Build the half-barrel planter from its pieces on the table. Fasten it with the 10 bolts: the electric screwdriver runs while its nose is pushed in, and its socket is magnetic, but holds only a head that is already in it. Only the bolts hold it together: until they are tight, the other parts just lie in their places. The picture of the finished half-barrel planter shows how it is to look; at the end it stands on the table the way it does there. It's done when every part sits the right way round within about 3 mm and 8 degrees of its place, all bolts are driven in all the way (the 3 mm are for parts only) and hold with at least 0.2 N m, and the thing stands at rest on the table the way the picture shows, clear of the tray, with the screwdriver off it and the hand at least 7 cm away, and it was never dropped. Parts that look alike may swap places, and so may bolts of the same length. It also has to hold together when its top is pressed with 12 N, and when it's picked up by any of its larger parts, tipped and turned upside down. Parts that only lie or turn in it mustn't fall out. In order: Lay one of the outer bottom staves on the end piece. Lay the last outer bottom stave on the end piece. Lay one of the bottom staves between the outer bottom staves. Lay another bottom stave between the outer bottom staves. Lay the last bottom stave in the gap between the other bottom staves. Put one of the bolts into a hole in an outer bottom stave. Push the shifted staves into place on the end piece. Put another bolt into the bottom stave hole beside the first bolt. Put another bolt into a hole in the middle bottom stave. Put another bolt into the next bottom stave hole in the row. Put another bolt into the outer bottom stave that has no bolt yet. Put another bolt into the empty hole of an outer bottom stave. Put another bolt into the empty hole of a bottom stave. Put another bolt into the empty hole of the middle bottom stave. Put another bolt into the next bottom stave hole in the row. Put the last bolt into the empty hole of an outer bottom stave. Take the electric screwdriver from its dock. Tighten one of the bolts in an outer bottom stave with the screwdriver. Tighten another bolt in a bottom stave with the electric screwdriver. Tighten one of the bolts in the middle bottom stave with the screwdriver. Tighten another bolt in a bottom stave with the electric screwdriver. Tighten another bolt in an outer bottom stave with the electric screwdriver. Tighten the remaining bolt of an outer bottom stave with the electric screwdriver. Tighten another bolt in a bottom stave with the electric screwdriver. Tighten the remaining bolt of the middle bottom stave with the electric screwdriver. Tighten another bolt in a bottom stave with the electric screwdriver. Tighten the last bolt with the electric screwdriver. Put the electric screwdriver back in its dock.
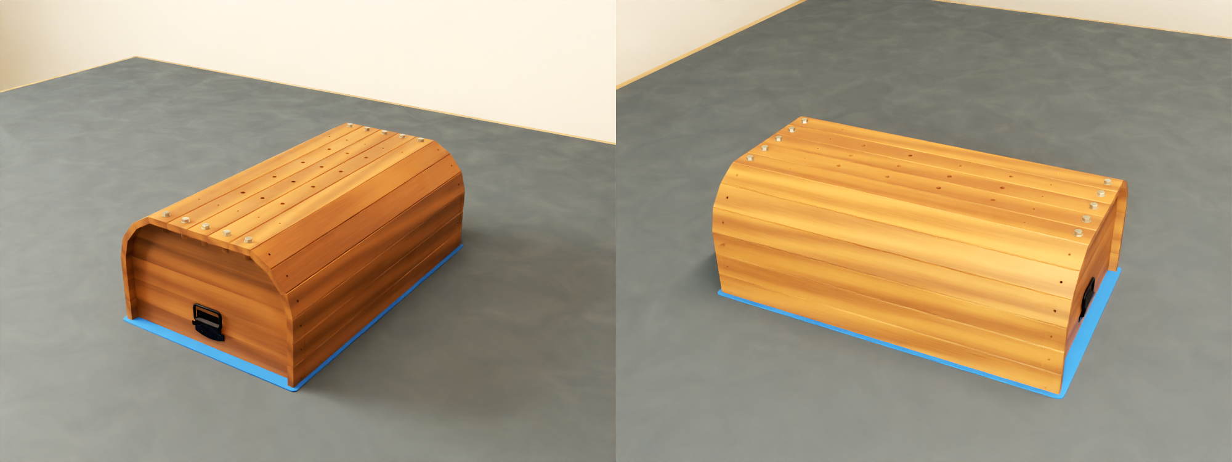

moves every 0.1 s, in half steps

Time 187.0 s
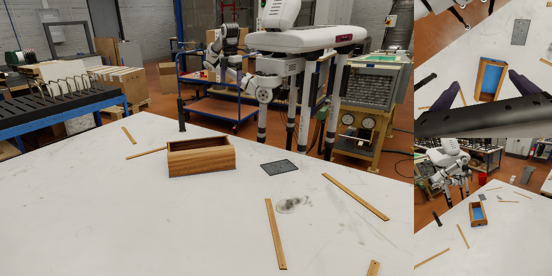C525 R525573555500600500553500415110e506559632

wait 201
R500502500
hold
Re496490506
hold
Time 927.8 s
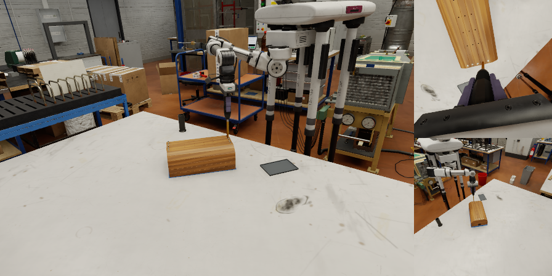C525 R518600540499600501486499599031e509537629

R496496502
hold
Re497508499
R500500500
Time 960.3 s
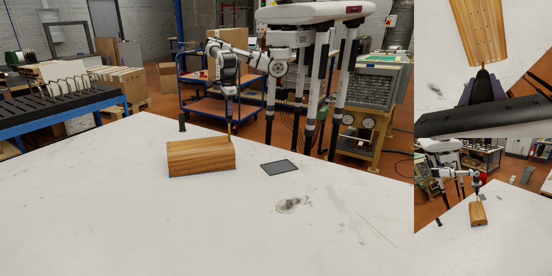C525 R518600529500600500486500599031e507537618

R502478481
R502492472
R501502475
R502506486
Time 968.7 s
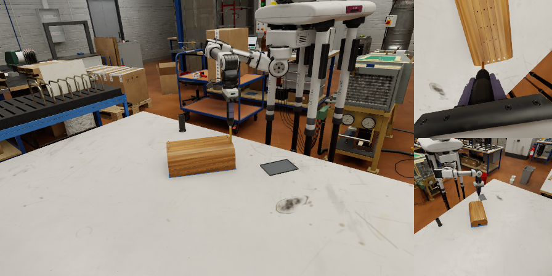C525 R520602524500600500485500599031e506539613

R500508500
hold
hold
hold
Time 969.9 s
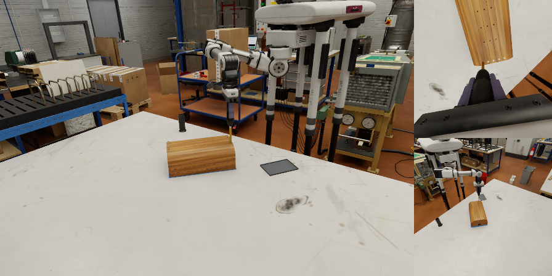C525 R520602524500600500485500599031e506539613

hold
hold
hold
hold
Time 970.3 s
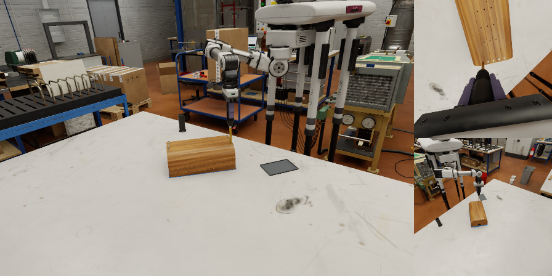C525 R520602524500600500485500599031e506539613

hold
hold
hold
hold
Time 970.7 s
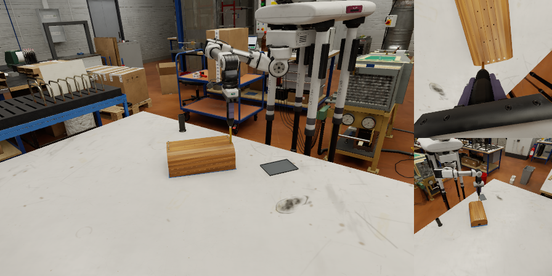C525 R520602524500600500485500599031e506539613

hold
hold
hold
hold
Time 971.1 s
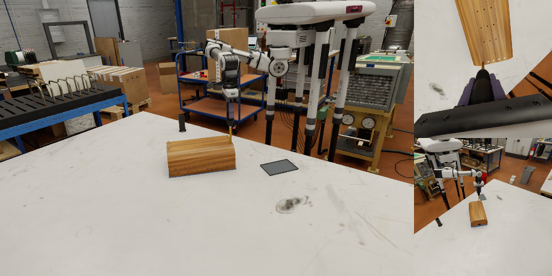C525 R520602524500600500485500599031e506539613

hold
hold
hold
hold
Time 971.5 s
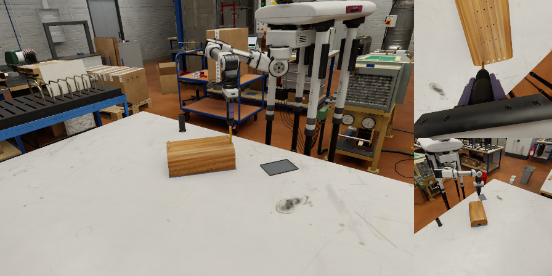C525 R520602524500600500485500599031e506539613

hold
hold
hold
hold
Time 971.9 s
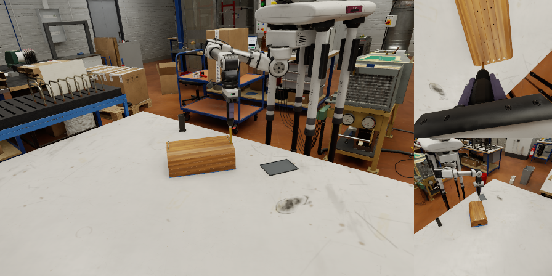C525 R520602524500600500485500599031e506539613

hold
hold
hold
hold
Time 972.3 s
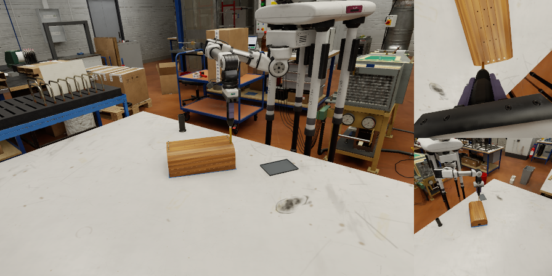C525 R520602524500600500485500599031e506539613

hold
hold
hold
hold
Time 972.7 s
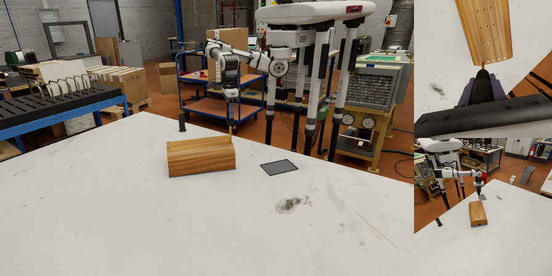C525 R520602524500600500485500599031e506539613

hold
hold
hold
hold
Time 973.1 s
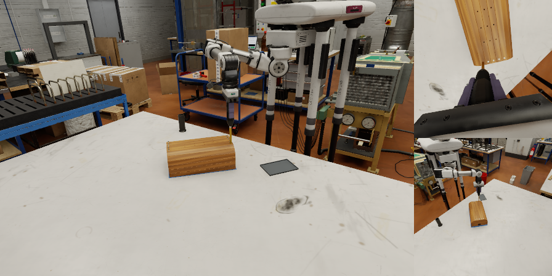C525 R520602524500600500485500599031e506539613

hold
hold
hold
hold
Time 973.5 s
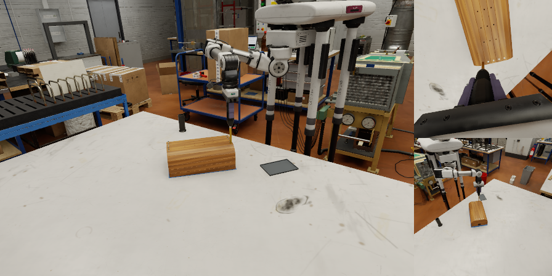C525 R520602524500600500485500599031e506539613

R500494500
R500478500
R493464499
R483456497
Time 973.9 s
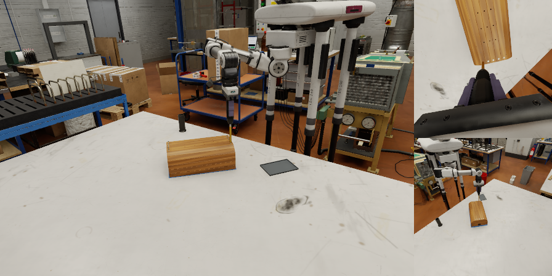C525 R519598524499600500485499599031e507537613

R460468495
R435486489
R412496487
R399498485
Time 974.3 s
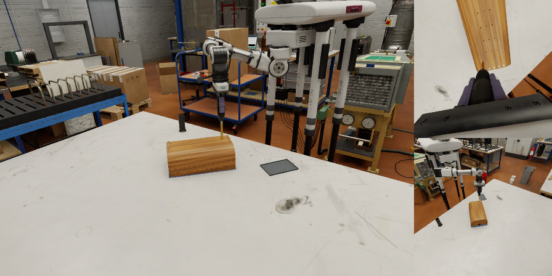C525 R507594522500600501485499599031e507537612

R395496485
R395496485
R393496485
R393498485
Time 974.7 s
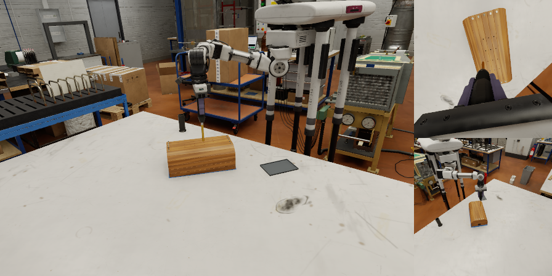C525 R485594519500600501485499599031e506540606

R393500485
R394500483
R404502485
R415502486
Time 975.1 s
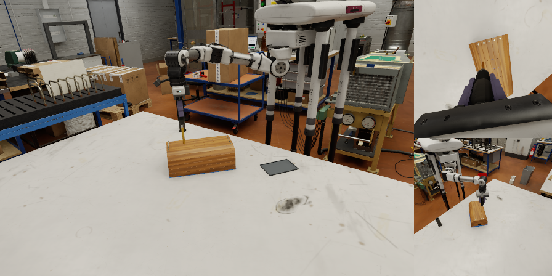C525 R464594516500600501485499599031e506544595

R433506490
R452506492
R471504494
R483502497
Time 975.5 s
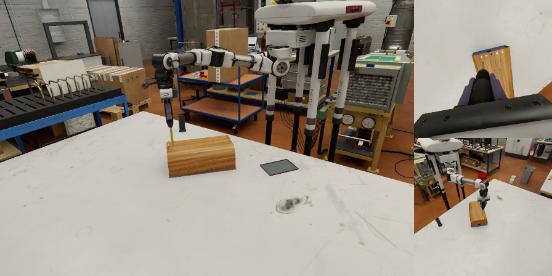C525 R453596514500600501486499599031e507546586

R490500498
hold
hold
R500498500
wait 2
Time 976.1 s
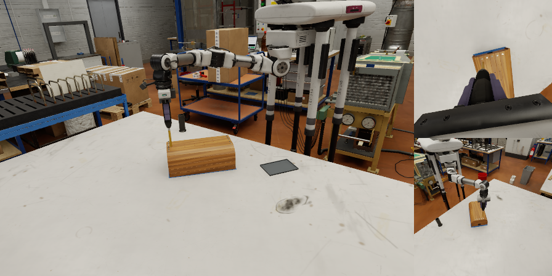C525 R451596514499600501485499599031e507547585

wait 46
R500498500
R490502498
R480506496
R483510497
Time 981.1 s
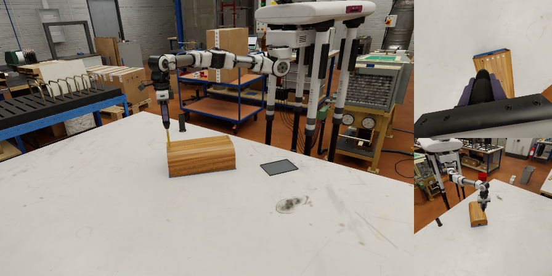C525 R449597514500600501486499599031e508548582

R490508498
R496506500
R500504500
R500504500
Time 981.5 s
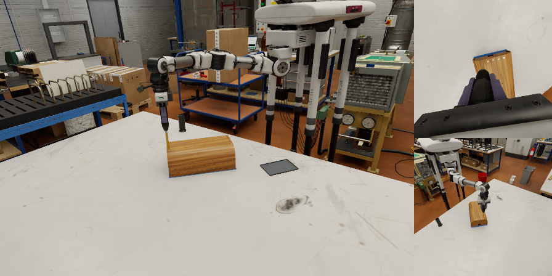C525 R448599513499600501485499599031e508549581

R500504500
R500502500
R502504499
hold
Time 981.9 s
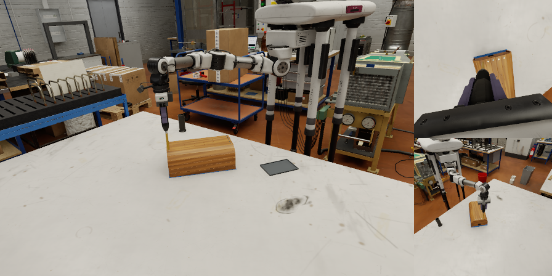C525 R448599513499600501485499599031e508549581

hold
hold
hold
hold
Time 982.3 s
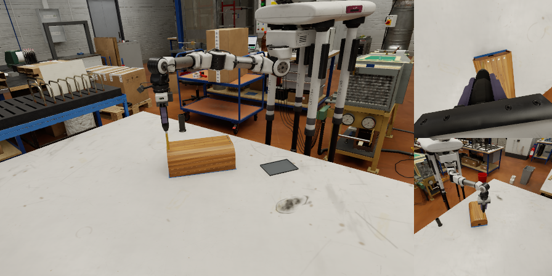C525 R448599513499600501485499599031e508549581

R500504500
hold
hold
hold
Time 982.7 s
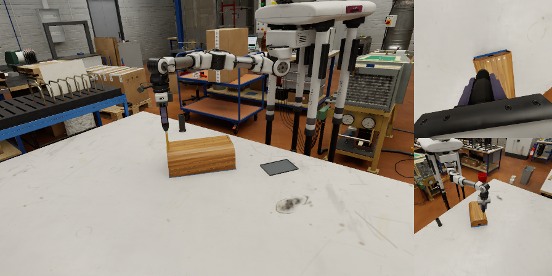C525 R448599513499600501485499599031e508549581

R500506500
R500510500
R500512500
R500512500
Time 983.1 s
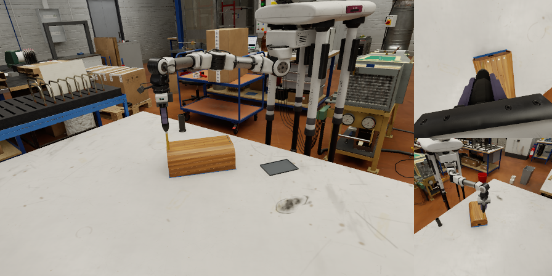C525 R448600514499600501485499599031e508549581

hold
hold
hold
R498508501
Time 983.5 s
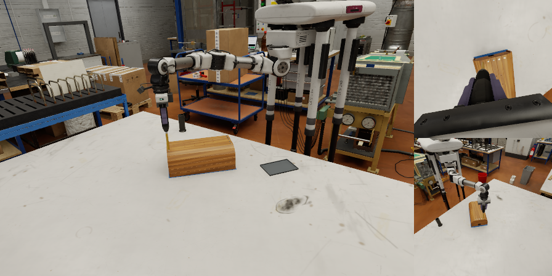C525 R448600513499600500485500599031e508550581

R500504500
R500498500
R500498500
hold
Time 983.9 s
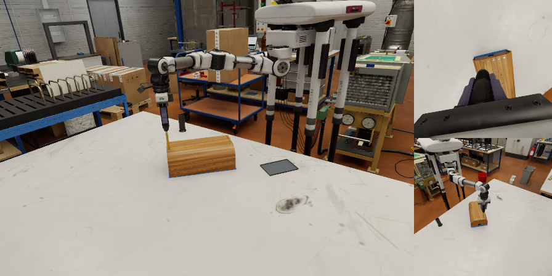C525 R448600513499600500486500599031e508549581

hold
hold
hold
R500502500
